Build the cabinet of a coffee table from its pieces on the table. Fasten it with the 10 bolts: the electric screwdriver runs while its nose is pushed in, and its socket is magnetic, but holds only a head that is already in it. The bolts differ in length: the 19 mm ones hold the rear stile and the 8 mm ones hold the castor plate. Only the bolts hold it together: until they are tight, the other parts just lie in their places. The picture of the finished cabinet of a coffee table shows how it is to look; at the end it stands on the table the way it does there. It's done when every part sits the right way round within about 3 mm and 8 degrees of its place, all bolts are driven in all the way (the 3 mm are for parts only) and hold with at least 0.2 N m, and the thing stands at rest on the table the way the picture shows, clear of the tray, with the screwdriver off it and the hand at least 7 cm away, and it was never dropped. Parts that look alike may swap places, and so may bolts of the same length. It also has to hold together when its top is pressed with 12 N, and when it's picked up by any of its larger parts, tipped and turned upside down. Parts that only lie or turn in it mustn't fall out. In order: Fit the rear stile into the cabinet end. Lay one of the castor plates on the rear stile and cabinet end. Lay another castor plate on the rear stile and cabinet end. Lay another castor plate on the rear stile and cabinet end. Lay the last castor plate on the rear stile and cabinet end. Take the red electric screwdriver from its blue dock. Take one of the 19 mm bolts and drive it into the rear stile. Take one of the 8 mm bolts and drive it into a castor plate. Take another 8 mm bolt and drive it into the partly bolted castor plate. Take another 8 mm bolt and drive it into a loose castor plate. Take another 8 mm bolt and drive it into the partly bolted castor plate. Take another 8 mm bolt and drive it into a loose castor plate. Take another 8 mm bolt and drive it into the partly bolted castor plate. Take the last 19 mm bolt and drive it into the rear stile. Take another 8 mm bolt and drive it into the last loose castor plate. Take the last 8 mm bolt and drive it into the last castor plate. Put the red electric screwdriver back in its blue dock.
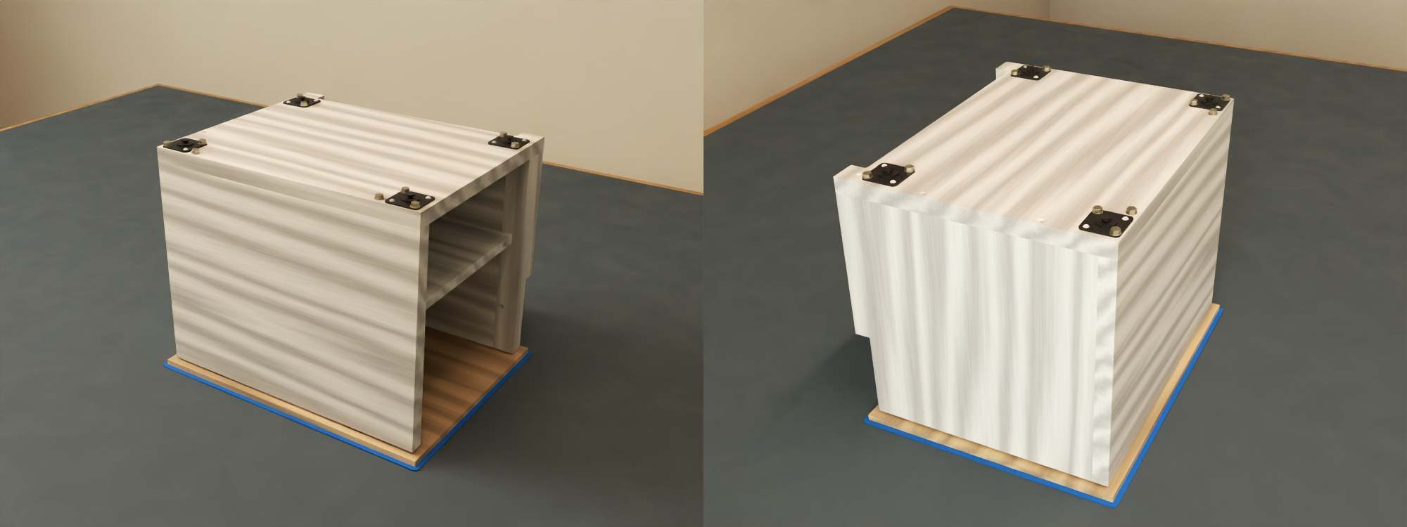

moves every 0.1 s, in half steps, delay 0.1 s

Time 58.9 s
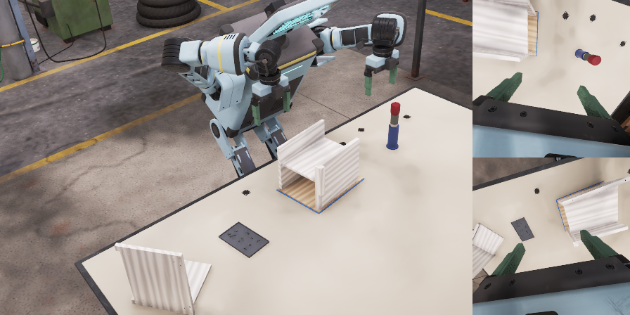C536 R509731624500600500580500560110e436682650 L604737667499600500580501560110e624714734

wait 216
R500494500 L500492500
R499480502e500478507 L499478502
R499464502498500499500e500458510 L499464502498500499500
R499452502e499446512 L499452502
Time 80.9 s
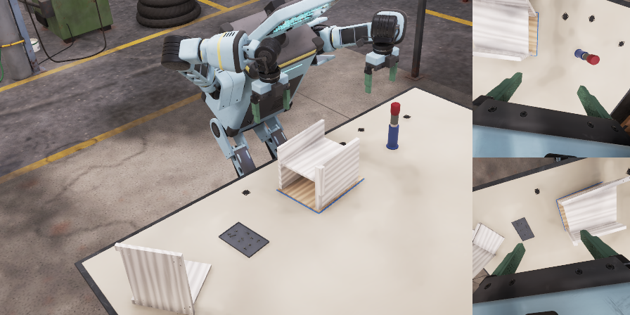C536 R508726624501600500580500560110e436677652 L604732667499600499580501560110e624710734

R499444502e502440511 L499446502
R500436500e502430511 L500436500
R499432502498500499500e500422510 L500430500498500499500e487442501
R499434502e499418509 L499432502e485440504
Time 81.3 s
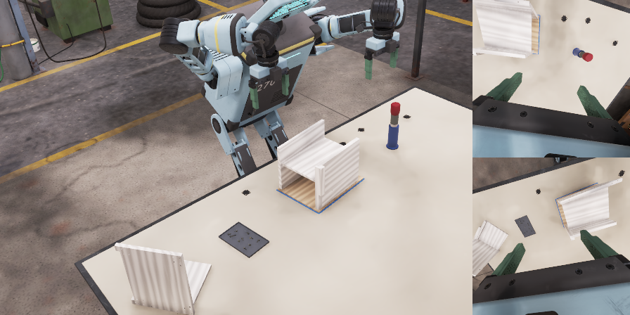C536 R508714624501600499580499560110e437668654 L604719667500600499580501560110e621700735

R499438502e499416504 L499438502e484438505
R500448500e498422499 L500448500e481446506
R501462498e500430493 L501464498e480458503
R502478497502500501500e499446487 L502480497502500501500e483474503
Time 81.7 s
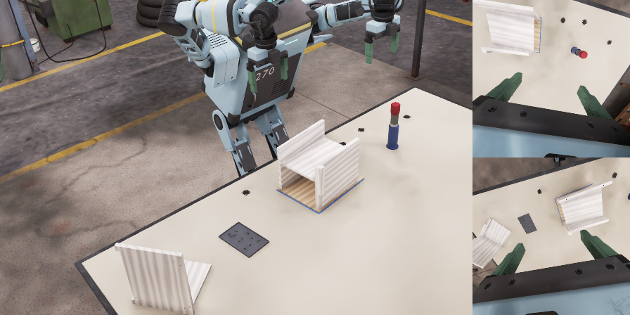C536 R508701625502600499580499560110e438654659 L603706668500600498580501560110e618687736

R504496495503500502500e501466481 L504498495
R504506495 L502508497502500501500e491504499
Re499496492 L501508498
R500504500
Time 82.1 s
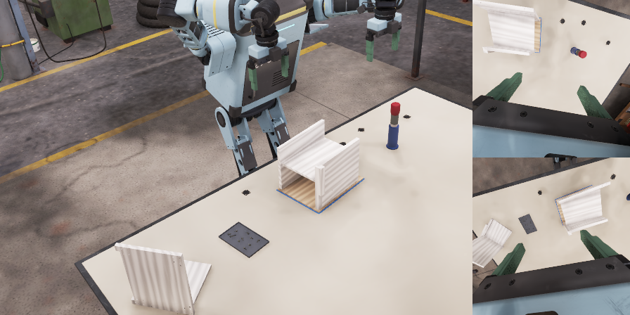C536 R509700624500600500580500560110e439646658 L604705667499600500580501560110e615683736

hold
hold
hold
R500498500
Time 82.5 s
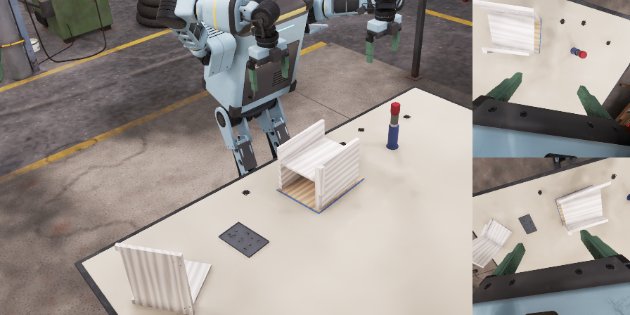C536 R509700624500600500580500560110e439647657 L604706667499600500580501560110e615685736

hold
hold
hold
hold
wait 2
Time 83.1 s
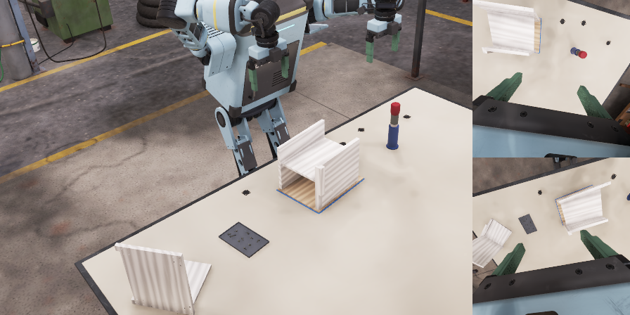C536 R509700624500600500580500560110e439647657 L604706667499600500580501560110e615684736

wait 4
R501500498
R505504496498498499500
R507506493495494496500
R509508491492492497500
R513510489492492497500
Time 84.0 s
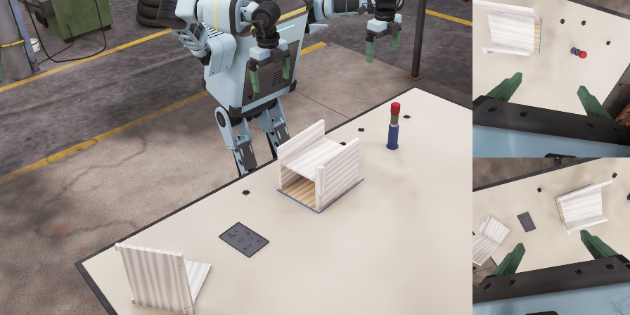C536 R510702623502600497578500563110e439648656 L604706667499600500580501560110e615684736

R517512487491490496500
R519514484487486493500
R523516482486484492500
R527518480486482492500
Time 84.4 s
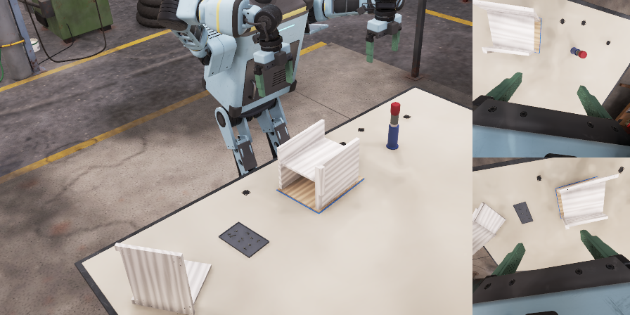C536 R514705619507599489571503570110e439649655 L604706667499600500580501560110e615684736

R531518481484480491500
R534518480481478491500
R536518481480474490500
R542520483478470489500e504504495
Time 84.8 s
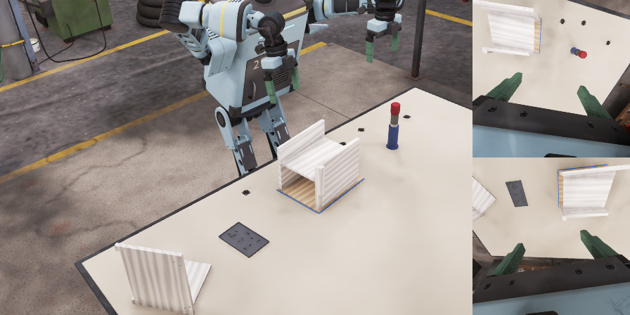C536 R521708615515597479560508579110e440650654 L604706667499600500580501560110e615684736

R545518486478468489500
R550516489477466488500
R555514493475462487500
R559510501473458486500
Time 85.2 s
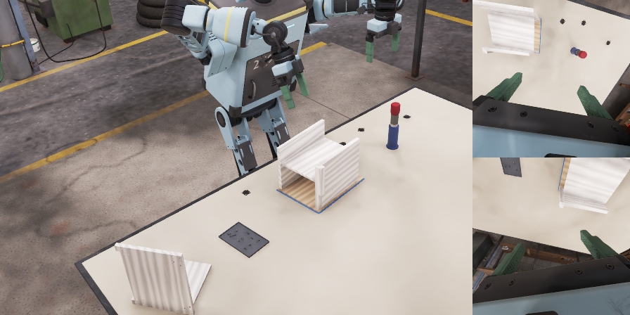C536 R531713613530590469539518590110e442651652 L604706667499600500580501560110e615684736

R561504507472454484500e500508493
R563496511469450482500
R566486518465446480500
R566478528464444479500
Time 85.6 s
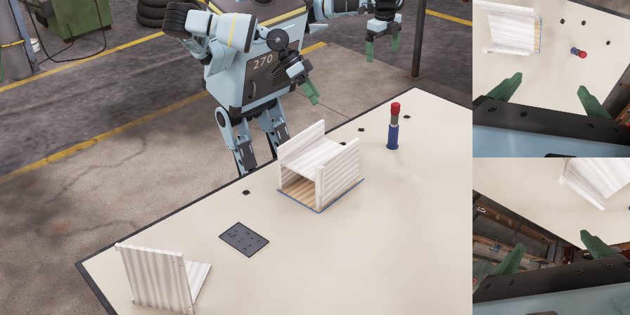C536 R547712616556575465504539592110e442655649 L604706667499600499580501560110e615684736

R565470540461442479500e496508495
R560466551459440478500
R541456549461446472500e480508498
R497434518476468465500e449502510
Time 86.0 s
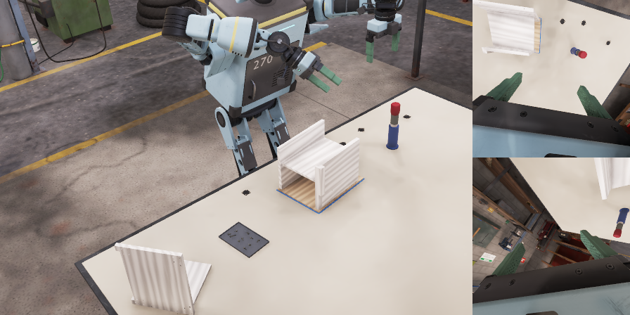C536 R559706625578557475478563574110e442656648 L604706667499600500580501560110e615685736

R449418475495496462500e419502523
R420416450511512461500e407508529
R414420452519514460500e406516531
R414422462522512459500
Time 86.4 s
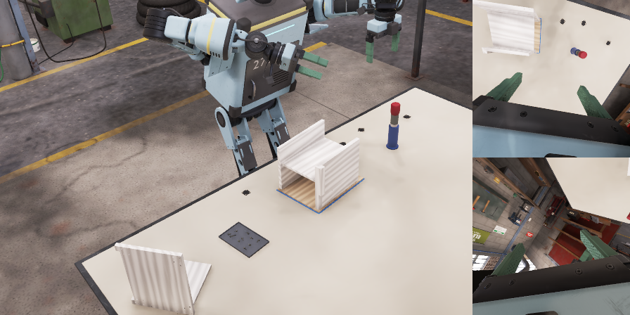C536 R545686618593528475500567574110e421658654 L604705667499600499580501560110e615684736

R415432471523508458500
R417436482522502456500e421544527
R418442490522498456500
R422450498518494459500
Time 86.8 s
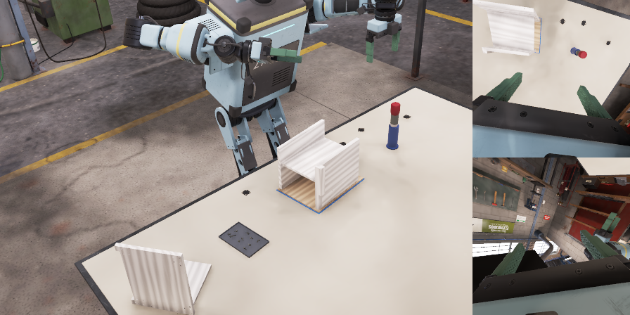C536 R528674614597505475519552583110e407665658 L604706667499600500580501560110e615684736

R427464502507490463500e442570515
R437484509494486471500e451580506
R448502517488482476500e462582502
R462514529487478481500e474582498
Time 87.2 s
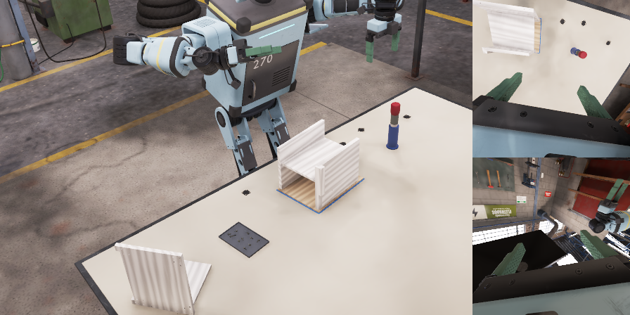C536 R513667615597480484524544587110e394679662 L604706667499600499580501560110e615684736

R476526540488474486500e483582493
R489532549485470489500e495580486
R499538559486468492500e503576482
R511554563488466496500e515578476
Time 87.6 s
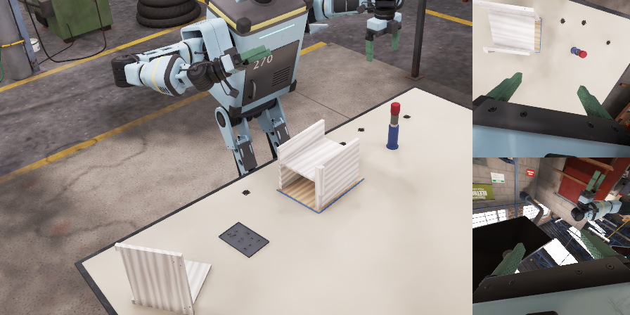C536 R509675626595469509508551586110e391702659 L604706667499600500580501560110e615685736

R520550571486462499500e524570473
R529566576486460505500 Le501504498
R533548598478452506500
R536552597476456510500
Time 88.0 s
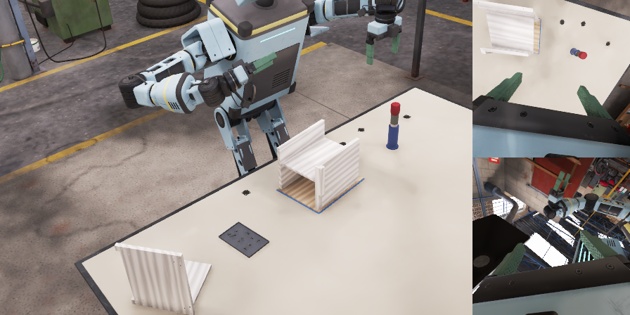C536 R514685643587473541482562577110e397715653 L603703667500600498580501559110e615682736

R541584584480458518500
R538568584474458518500e560532462
R535570582473460520500
R532574582469462522500
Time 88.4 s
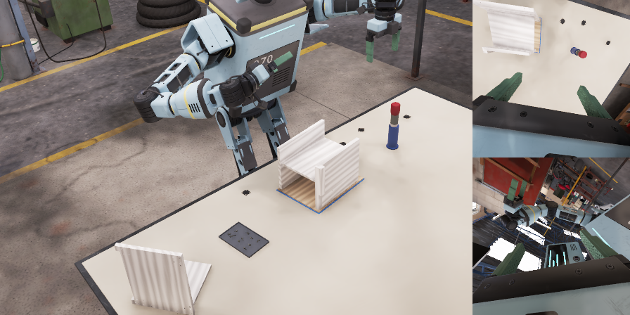C536 R521700660574491567456569558110e407723647 L604705667499600499580501560110e615684736

R529578576467464525500
R525576565464468526500e565496465
R520576554464472526500
R516574546461474526500
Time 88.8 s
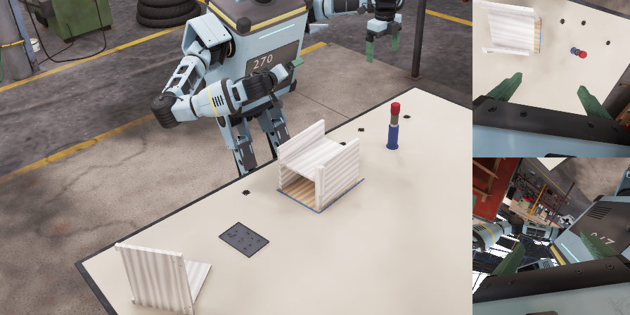C536 R527718676552522582432569525110e422725639 L604706667499600500580501560110e615684736

R513572537458476527500
R511568525457480526500e562474479
R511564513458482524500
R508560503458486521500
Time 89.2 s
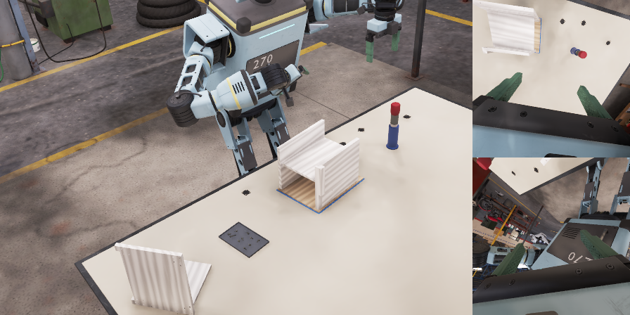C536 R530733683531556577418556491110e437722634 L604706667499600499580501560110e615684736

R507554497456488520500e554466487
R507546490457490518500
R507540483458492517500
R506536477459494515500e544466494
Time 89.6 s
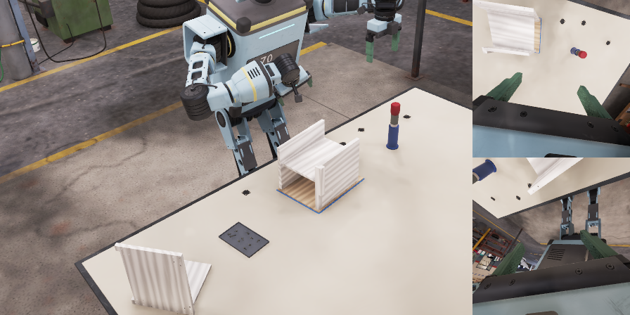C536 R532746681513584553412534466110e452714631 L604706667499600500580501560110e615684736

R506528475462496512500
R506522475463498510500
R506516475466498510500e534468500
R507512473470498508500
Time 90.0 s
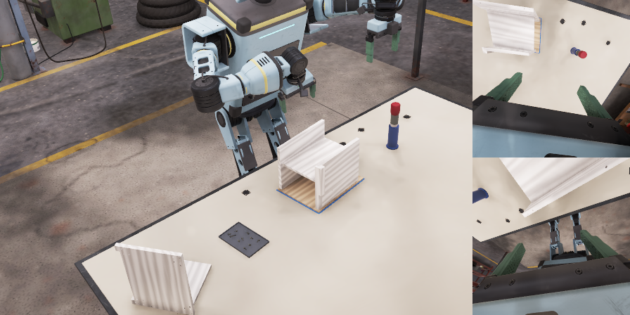C536 R533751677505595530411518458110e458709631 L604706667499600500580501560110e615684736

R506508475472500504500
R505506476475500504500
R505504479479500505500e520476502 L500500500
R505502484483500503500
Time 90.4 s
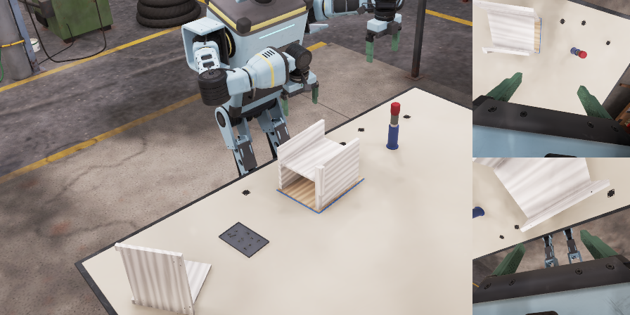C536 R535753671501599510411506455110e464704631 L604706667499600500580501560110e615684736

R504500488486500502500
R503500490489500502500
R501500491493500500500
hold
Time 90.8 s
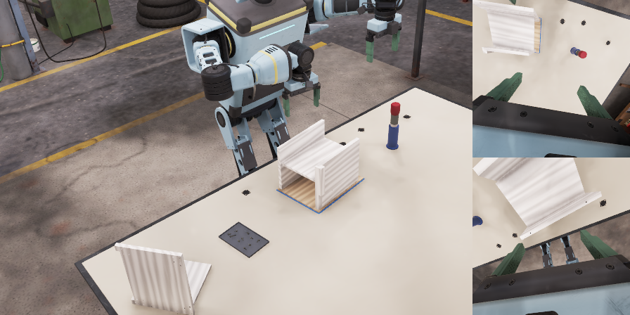C536 R536753668500600500411500455110e467700632 L604706667499600499580501560110e615684736

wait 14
L501500498
L504498498496498499500
L506496495492498497500
L509494494490498497500
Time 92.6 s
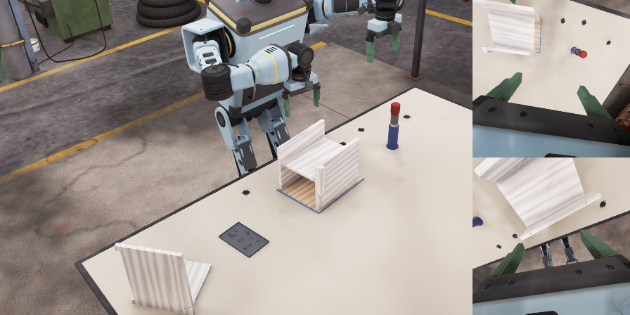C536 R536753668500600500411500455110e467700632 L604706667500600498580501560110e616684736

L513494492487496498500e510492517
L517492490485494497500
L517488490484494495500e515486523
L520492490481496496500
